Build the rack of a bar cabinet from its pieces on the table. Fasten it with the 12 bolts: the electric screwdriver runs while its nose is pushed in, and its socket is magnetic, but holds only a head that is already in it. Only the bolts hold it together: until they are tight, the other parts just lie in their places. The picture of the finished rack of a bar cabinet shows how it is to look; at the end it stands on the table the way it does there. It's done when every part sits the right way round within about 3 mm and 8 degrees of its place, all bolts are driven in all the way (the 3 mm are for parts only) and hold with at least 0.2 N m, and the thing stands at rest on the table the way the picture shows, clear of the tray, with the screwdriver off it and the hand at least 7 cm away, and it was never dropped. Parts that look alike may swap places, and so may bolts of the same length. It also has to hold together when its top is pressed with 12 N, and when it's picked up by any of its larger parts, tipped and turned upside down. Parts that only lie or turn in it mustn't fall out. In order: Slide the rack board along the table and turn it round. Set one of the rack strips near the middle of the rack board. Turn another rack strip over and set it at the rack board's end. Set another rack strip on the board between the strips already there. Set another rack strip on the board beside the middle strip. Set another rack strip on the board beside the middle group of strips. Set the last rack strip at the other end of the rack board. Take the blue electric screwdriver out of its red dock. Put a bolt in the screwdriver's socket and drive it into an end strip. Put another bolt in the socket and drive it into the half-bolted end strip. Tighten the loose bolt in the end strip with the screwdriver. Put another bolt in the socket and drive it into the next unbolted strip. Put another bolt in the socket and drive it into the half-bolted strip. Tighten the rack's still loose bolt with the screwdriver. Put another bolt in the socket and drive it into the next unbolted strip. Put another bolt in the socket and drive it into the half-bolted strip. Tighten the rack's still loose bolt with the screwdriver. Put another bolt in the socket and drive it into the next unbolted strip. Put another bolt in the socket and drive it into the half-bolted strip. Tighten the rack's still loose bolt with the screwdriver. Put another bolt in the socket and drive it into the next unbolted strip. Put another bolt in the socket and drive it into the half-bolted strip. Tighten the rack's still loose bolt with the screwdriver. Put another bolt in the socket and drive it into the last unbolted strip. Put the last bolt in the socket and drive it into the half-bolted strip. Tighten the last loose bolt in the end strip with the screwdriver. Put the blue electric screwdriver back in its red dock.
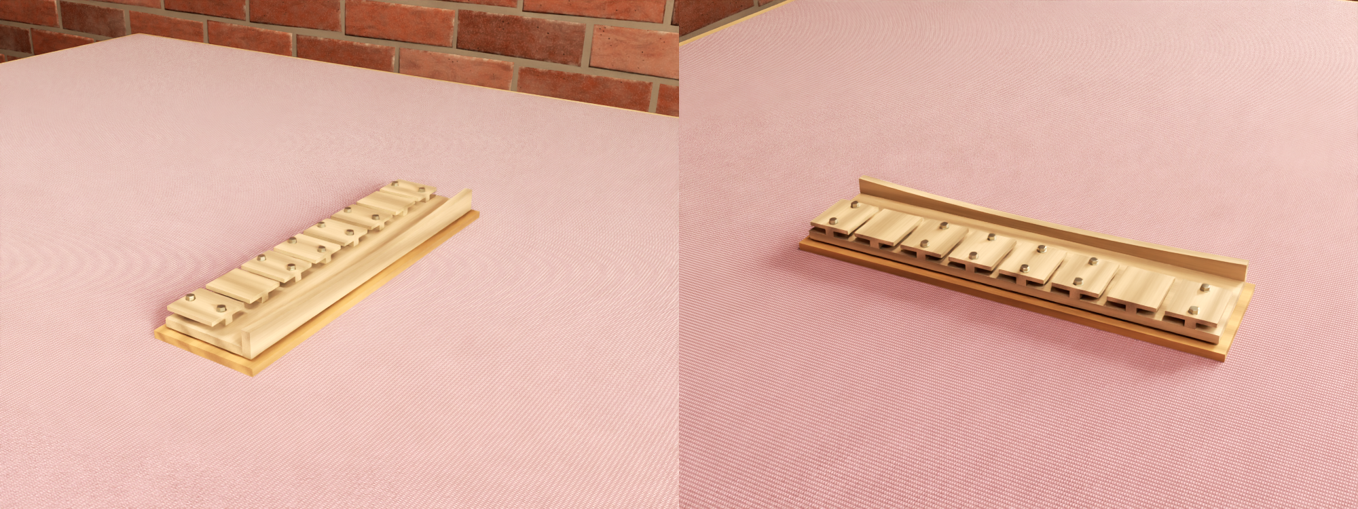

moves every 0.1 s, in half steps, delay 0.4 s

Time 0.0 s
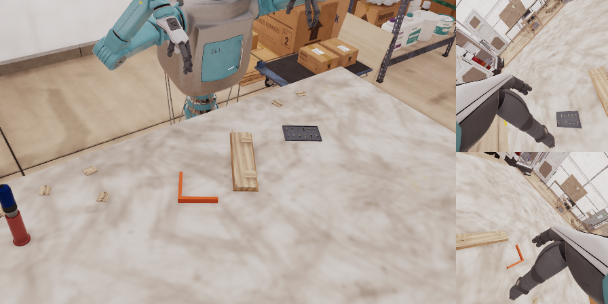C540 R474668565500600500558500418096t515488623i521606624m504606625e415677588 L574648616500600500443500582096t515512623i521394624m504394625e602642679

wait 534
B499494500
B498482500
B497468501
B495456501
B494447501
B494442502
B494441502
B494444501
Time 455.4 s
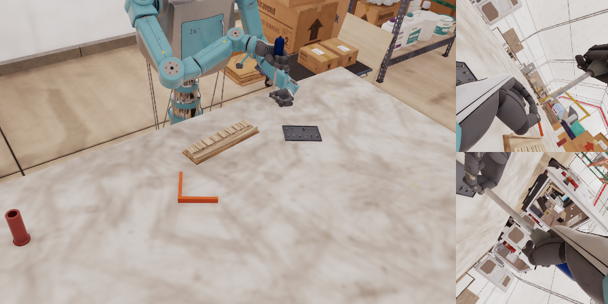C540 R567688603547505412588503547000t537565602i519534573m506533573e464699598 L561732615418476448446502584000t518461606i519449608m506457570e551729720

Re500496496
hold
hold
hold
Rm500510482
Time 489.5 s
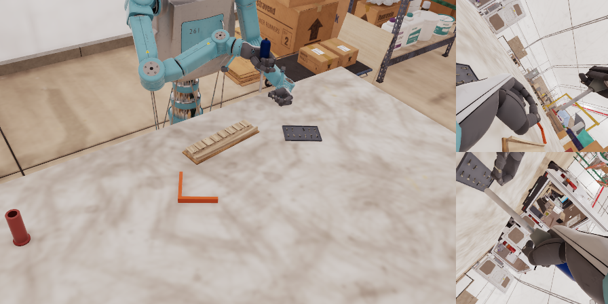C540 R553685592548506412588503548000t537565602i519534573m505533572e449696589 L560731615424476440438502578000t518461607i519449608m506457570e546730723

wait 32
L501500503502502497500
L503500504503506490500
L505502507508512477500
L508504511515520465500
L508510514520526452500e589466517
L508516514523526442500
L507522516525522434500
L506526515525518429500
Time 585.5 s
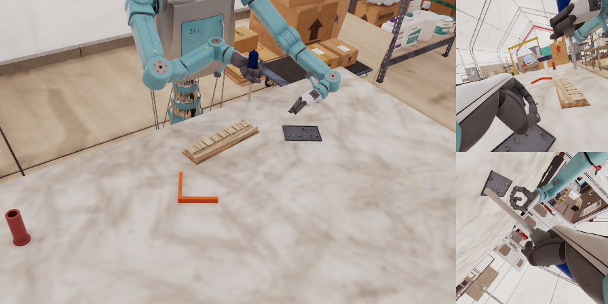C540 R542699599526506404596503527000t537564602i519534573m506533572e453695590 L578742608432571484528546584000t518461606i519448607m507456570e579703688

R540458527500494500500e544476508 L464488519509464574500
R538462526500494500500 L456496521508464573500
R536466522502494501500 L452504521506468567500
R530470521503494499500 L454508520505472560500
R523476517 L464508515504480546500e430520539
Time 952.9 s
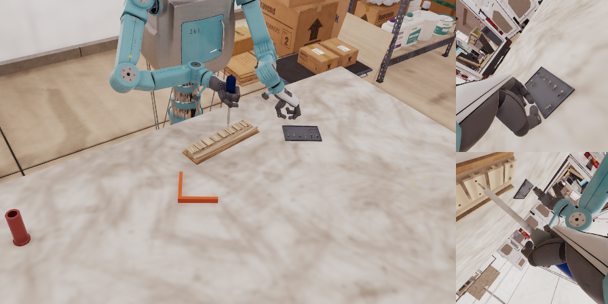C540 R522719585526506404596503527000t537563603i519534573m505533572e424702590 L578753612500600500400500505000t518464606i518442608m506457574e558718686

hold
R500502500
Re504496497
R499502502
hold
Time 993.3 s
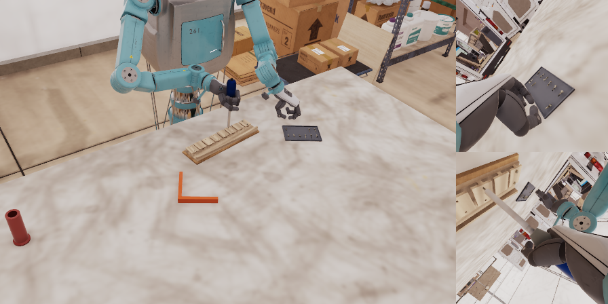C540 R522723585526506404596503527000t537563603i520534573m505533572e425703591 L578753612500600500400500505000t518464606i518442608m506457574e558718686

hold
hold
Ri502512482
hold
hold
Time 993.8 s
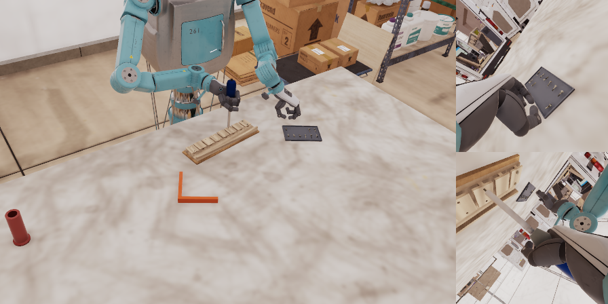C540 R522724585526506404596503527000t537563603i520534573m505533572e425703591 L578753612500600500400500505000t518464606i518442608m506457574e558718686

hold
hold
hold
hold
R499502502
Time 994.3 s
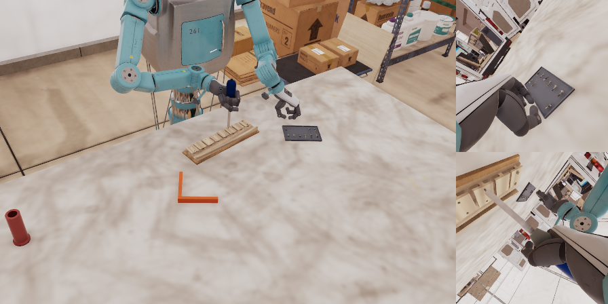C540 R522724585526506404596503527000t537563603i519534573m505533572e425703591 L578753612500600500400500505000t518464606i518442608m506457574e558718686

R499500502
R500500500
R500500500
hold
hold
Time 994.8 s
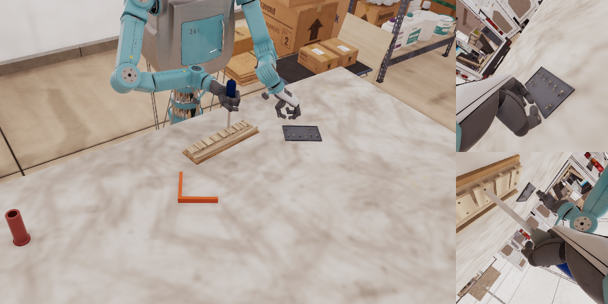C540 R522724585527506404596503527000t537563603i519534573m505533572e425703591 L578753612500600500400500505000t517464606i518442608m506457574e558718686

hold
hold
hold
hold
hold
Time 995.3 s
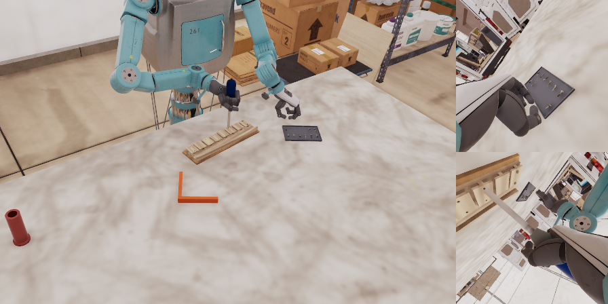C540 R522723585526506404596503527000t537563603i519534573m505533572e425703591 L578753612500600500400500505000t517464606i518442608m506457574e558718686

hold
hold
hold
hold
Ri503512482
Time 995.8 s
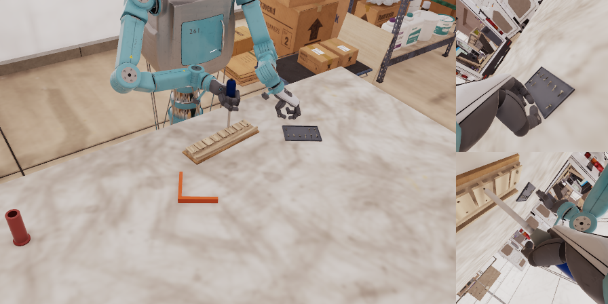C540 R522723585526506404596503527000t537563603i519534573m505533572e425703591 L578753612500600500400500505000t518464606i518442608m506457574e558718686

R502502501
hold
R503502502499500502500
R509500505499500506500
R515500506496500511500
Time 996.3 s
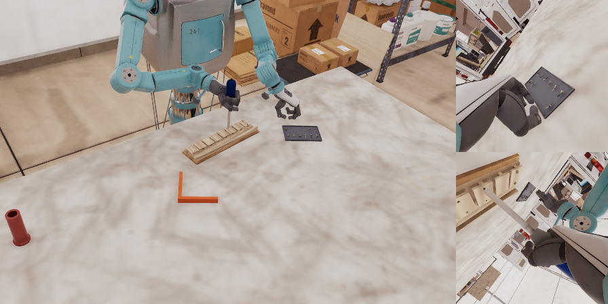C540 R522723585526506404596503527000t537563603i519534573m505533572e425703591 L578753612500600500400500505000t518464606i518442608m506457574e558718686

R519500506496500516500
R524502506496500520500
R527504508494500524500
R531504510493500526500
R532506509493500528500e554492498
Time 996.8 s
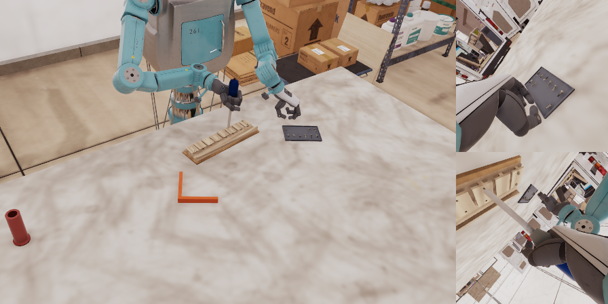C540 R525723586526506404596510527000t537563603i520534573m505533572e427703591 L578753612500600500400500505000t517464606i518442608m506457574e558718686

R532508509493500528500
R532508509494500527500
R527508508494500524500
R524504506495500522500
R518500505496500516500
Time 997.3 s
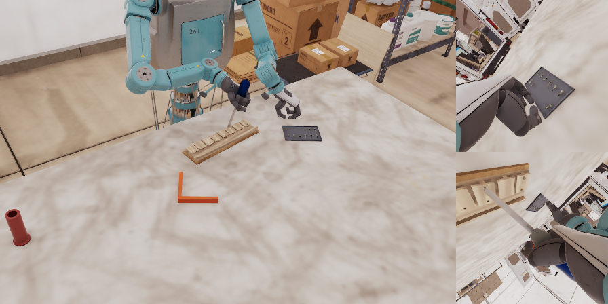C540 R532725588525506403591534526000t537563603i520534573m506533572e438701590 L578753612500600500400500505000t517464606i518442608m506457574e558718686

R508494502
R500492500503500499500
R491486495505500491500
R483482493507500483500
R474482493506500476500i502512482
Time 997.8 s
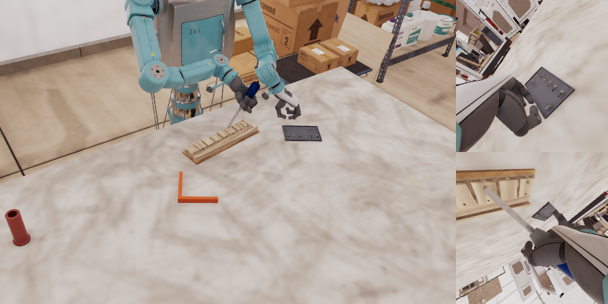C540 R538726589524504403582552523000t537563603i520534573m506533572e449700591 L578753612500600500400500505000t517464606i518442608m506457574e558718686

R470482492508500473500e454500493
R465484492510500469500
R464486491509500468500
R462492490509500468500
R466494491509500471500
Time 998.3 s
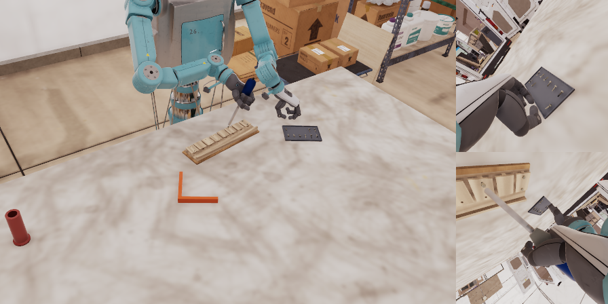C540 R534723588525505403589539525000t537563603i519534573m506533572e444700590 L578753612500600500400500505000t517464606i518442608m506457574e558718686

R473496492506500476500e461502501
R479498493505502482500
R486498497504500489500
R489498499502500492500
hold
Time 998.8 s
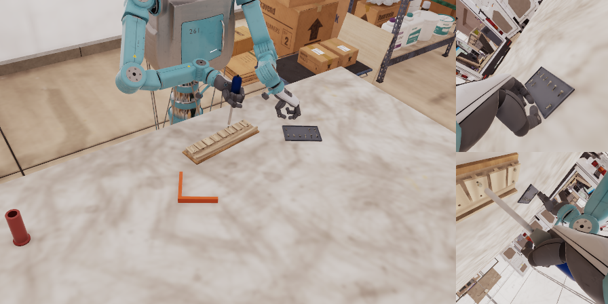C540 R525720586526506404596511527000t537563603i519534573m506533572e429702590 L578753612500600500400500505000t518464606i518442608m506457574e558718686

hold
hold
hold
hold
hold
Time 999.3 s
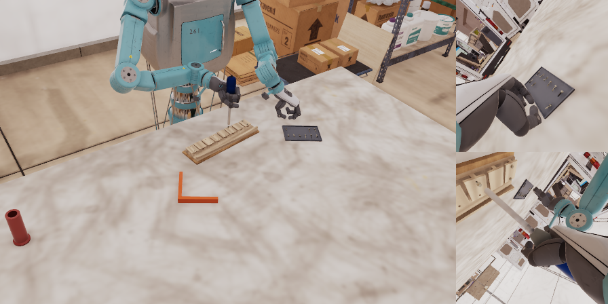C540 R522720585527505404596503527000t537563603i519534573m506533572e424702590 L578753612500600500400500505000t517464606i518442608m506457574e558718686

hold
hold
hold
hold
hold
hold
Rm499511485
hold
hold
hold
Rm500511485
hold
hold
hold
hold
Rm501511485
hold
hold
hold
hold
hold
hold
hold
hold
hold
hold
hold
Rm500511485
hold
hold
hold
hold
hold
hold
hold
hold
hold
hold
hold
hold
hold
hold
Rm499511484
hold
hold
hold
hold
Rm500511485
hold
hold
hold
Rm501511485
hold
hold
hold
hold
hold
hold
hold
hold
hold
hold
hold
Rm500511484
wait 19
Rm499511485
hold
hold
hold
hold
Rm500511485
hold
hold
Rm501511485
Ri503512482
hold
hold
hold
hold
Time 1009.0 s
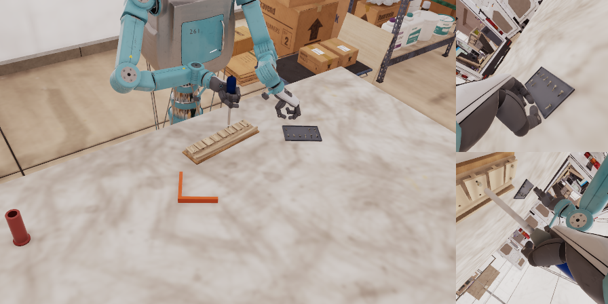C540 R522720585526505404596503527000t537563603i519534573m505533572e424702590 L578753612500600500400500505000t518464606i518442608m506457574e558718686

hold
hold
hold
hold
Rm500511484
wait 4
L500504500
L499512497500504500500
L501522494500510500500
L505528491500514500500
Ri502512481m499511484 L505532491500514500500
L503532490499512502500
L504526493499508502500
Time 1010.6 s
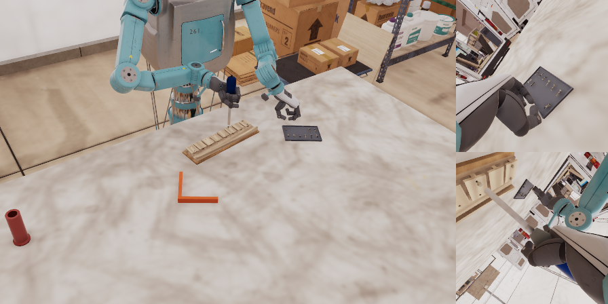C540 R522720585526505404596503527000t537563603i520534573m506533572e424702590 L578755612500600500400500507000t518464606i518442608m506457574e557718686

L502518497500506500500
Rm500511485 L500512500
L500508500
L504504500
Ri502513482 L507504499
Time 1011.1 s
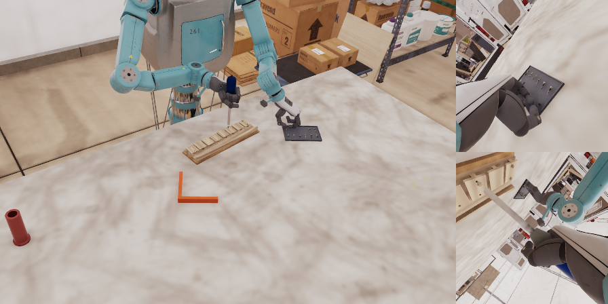C540 R522720585526505404596503527000t537563603i519534573m505533572e424702590 L579762609500600500402499517000t517464606i518442608m506457574e558719687

L510504499
L510502499
Rm501511485 L508502498
L508504498
L505504498
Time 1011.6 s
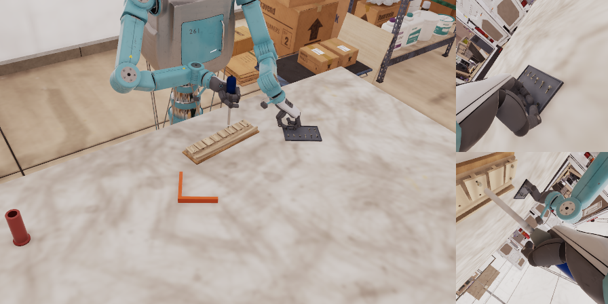C540 R522720585526505404596503527000t537563603i519534573m505533572e424702590 L580764609500600501402500518000t517464606i518442608m506457574e558719687

L504504500
Li499498501
hold
hold
Ri503513482m500511485
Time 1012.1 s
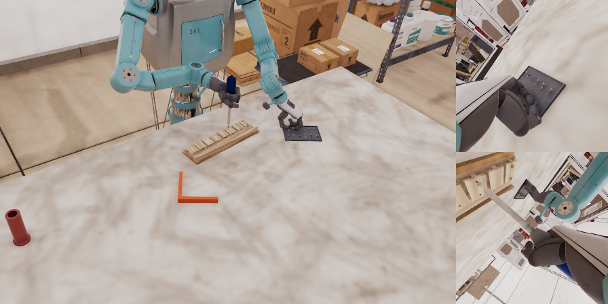C540 R522720585526505404596503527000t537563603i519534573m506533572e424702590 L582764609500600500402500518000t517464606i519443607m506457574e559718687

Li499497502
hold
Lt500498500i500500501
Lt500496500i500504501
hold
Lt500496500i500504500
Lt500497500i500504500
Lt500497500
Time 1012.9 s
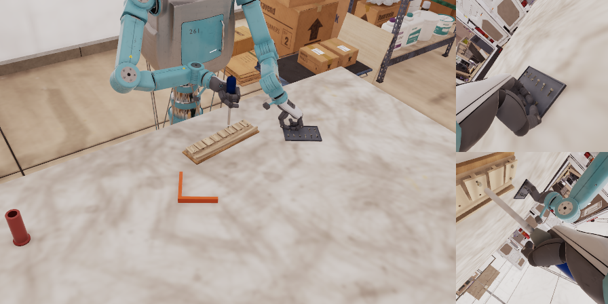C540 R522720585526505404596503527000t537563603i519534573m506533572e424702590 L582764609500600500402500518000t518463606i519443607m506457574e559718687

Lt500500499i500501499
Lt501498498i501503498m500500497
hold
Lt500497498m500500497
Lm500500497
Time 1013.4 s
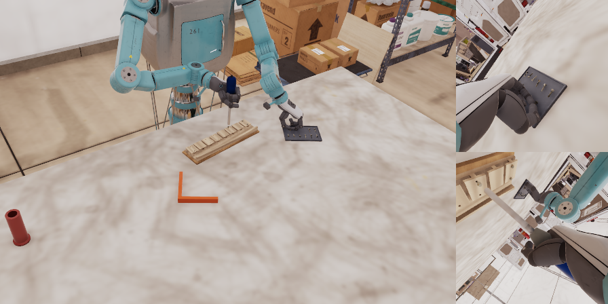C540 R522720585526505404596503527000t537563603i519534573m506533572e424702590 L582764609500600500402500518000t517460607i519446608m506457574e559718687

Lm500500497
Ri502513483 L498502499t500498499i500502500m500500497
L500498500m500500497
L500492500m500499499
L499486502i500501500
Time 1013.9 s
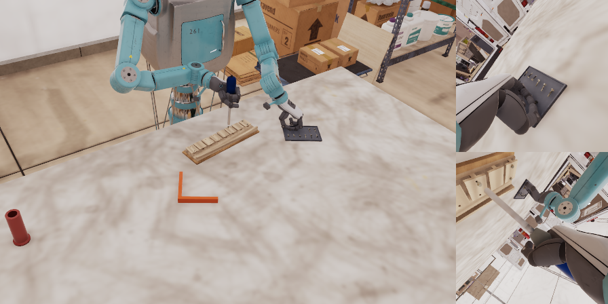C540 R522720585526505404596503527000t537563603i519534573m506533572e424702590 L582764609500600500402500518000t518460606i519447607m506457570e559718687

L497482501t500499499m500500501
L498484499m500500501
L501490498m500500502
L500496500
hold
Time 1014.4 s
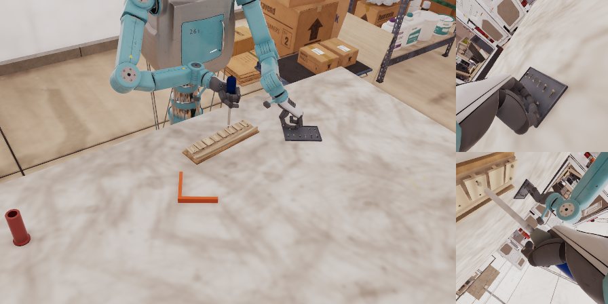C540 R522720585526505404596503527000t537563603i519534573m506533572e424702590 L582762609500600501402500518000t518460606i519447608m506456567e559718687

hold
L500500500
Lt500499500
hold
hold
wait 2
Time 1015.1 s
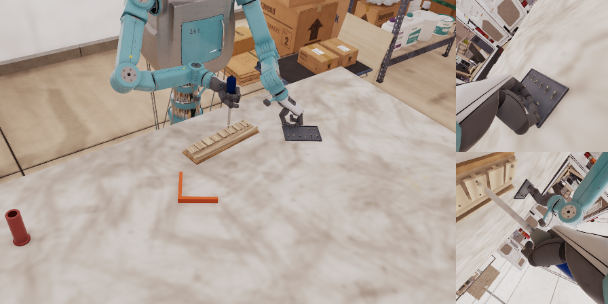C540 R522720585526505404596503527000t537563603i519534573m506533572e424702590 L582761609500600501402500518000t518460606i519447608m506456569e559718687

hold
hold
Ri503512482
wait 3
R500498500 L500498500499500502500
R503490502 L499494502501504507500
R505480503 L499490502502510517500e518492505
R509468505 L499484502503518531500
R514458508 L499476502501526544500
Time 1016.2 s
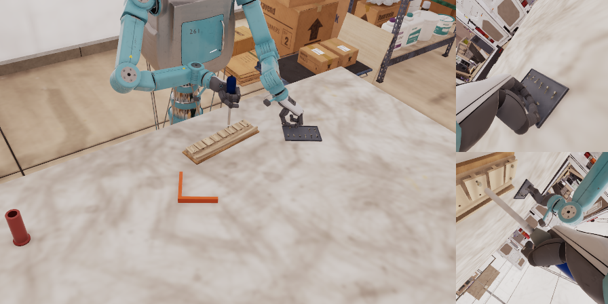C540 R522720585526505404596503527000t537563603i520534573m506533572e424702590 L582761609500600500402500518000t518460606i519447608m506456569e559718687

R518446512 L499470502498532554500
R521436512e536482485 L496464503491536561500
R523434513 L494464503485536565500
R524436514 L494464503477534563500
R530444516m499511485 L493462505469530560500
